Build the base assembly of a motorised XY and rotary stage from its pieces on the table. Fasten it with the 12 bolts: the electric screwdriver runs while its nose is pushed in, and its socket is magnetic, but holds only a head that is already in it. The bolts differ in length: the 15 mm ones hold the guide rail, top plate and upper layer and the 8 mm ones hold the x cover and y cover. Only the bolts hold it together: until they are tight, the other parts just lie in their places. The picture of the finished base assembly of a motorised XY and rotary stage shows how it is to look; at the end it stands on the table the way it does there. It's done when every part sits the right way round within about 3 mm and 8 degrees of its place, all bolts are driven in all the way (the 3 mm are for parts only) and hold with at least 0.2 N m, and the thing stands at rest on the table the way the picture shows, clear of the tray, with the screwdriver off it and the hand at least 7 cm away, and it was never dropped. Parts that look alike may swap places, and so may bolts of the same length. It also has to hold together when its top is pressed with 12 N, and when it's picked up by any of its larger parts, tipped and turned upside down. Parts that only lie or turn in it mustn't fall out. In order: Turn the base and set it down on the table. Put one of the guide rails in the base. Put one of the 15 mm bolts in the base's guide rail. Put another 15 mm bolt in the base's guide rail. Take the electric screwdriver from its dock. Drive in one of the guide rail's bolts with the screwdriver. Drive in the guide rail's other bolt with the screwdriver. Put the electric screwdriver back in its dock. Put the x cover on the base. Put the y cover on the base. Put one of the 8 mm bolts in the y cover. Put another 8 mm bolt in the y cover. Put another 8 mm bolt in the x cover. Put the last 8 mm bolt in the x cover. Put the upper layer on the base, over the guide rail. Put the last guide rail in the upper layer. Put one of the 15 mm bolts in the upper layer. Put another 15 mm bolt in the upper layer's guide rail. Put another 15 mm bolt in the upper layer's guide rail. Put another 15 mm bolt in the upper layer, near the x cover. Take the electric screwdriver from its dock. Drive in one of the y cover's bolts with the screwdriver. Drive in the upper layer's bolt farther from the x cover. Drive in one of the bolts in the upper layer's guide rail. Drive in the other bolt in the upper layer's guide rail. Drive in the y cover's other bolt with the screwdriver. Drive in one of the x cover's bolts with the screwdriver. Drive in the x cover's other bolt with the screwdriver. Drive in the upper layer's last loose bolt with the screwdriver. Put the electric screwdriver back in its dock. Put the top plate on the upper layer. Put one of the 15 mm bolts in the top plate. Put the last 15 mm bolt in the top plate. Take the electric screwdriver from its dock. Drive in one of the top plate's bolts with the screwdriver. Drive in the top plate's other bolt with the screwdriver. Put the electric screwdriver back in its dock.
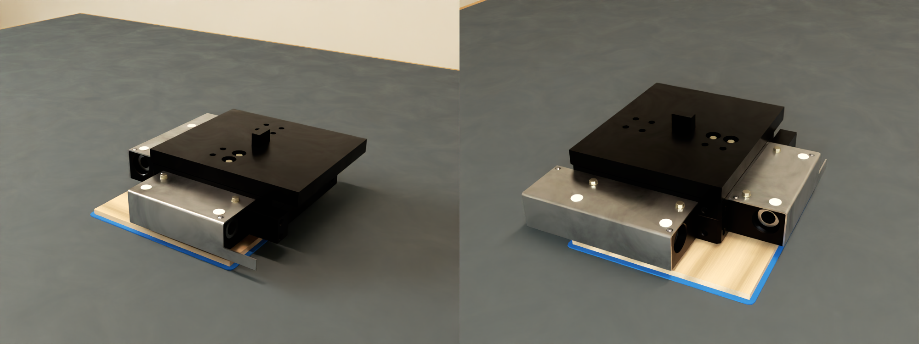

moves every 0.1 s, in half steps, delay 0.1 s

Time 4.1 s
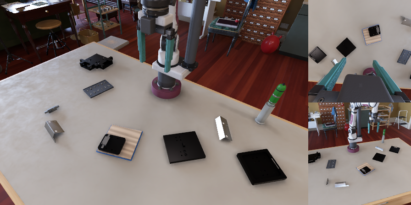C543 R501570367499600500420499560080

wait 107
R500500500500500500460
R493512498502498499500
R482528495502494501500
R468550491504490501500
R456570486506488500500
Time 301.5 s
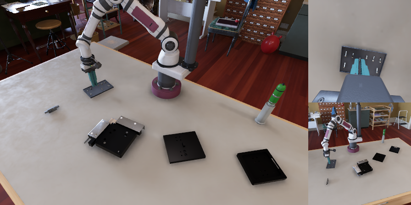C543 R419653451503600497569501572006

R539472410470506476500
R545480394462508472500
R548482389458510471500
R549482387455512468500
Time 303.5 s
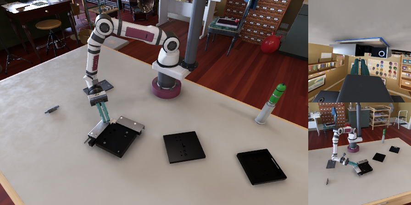C543 R451648378544527414589499546006

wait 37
R500502500498500501500
R500504500497500503500
hold
hold
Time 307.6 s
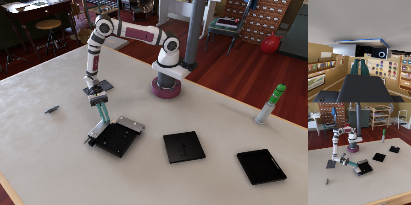C543 R451648378544526414589501546006

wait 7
R498500499500498500500
hold
hold
hold
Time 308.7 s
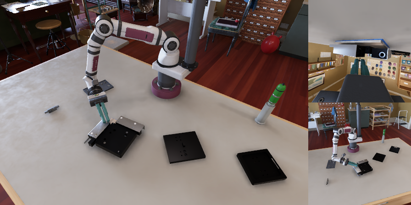C543 R451648378545526414589501546006

hold
hold
hold
hold
hold
R502500499
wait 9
R500502500
hold
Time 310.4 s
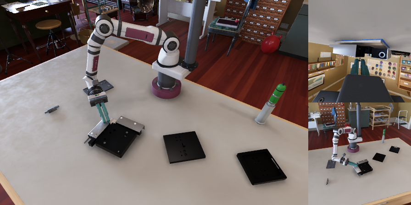C543 R451648378545526414589501546006

R500502500
R500502500
hold
R500502500
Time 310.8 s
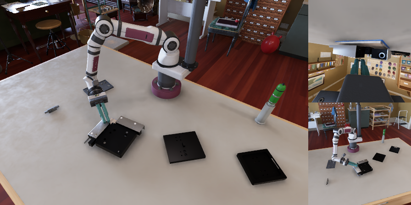C543 R451649378545526414589501546006

hold
R500502500
R500502500
R500504500
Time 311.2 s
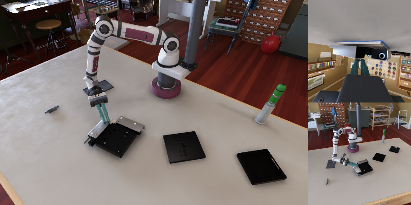C543 R451649378544526414589501546006

hold
hold
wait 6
R500500500499502498515
R500500500499502498505
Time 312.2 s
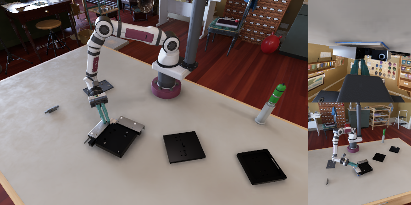C543 R451649378544526414589500546010

R500500500500500500500
hold
hold
hold
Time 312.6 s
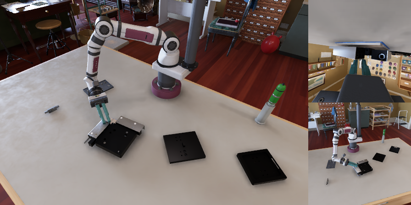C543 R451649378544526414589500546011

hold
hold
hold
hold
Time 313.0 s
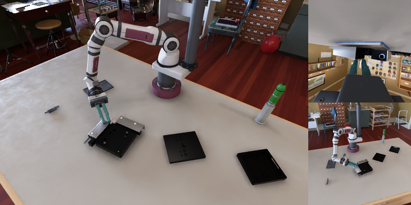C543 R451649378544526414589500546011

hold
hold
hold
hold
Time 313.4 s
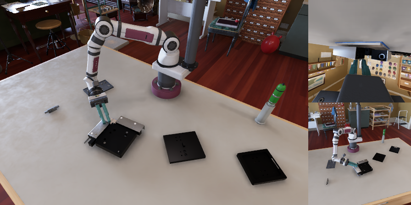C543 R451649378544526414589500546011

hold
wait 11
R500496500
R499482498
R495470506503498503507
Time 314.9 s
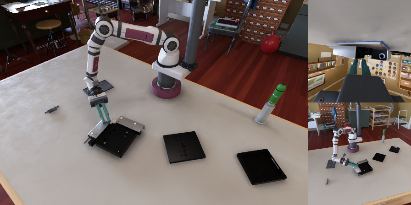C543 R451648378544526414589500546011

R487474533513496509500
R477482561524494516500
R468492585533490525500
R464500601541488531500
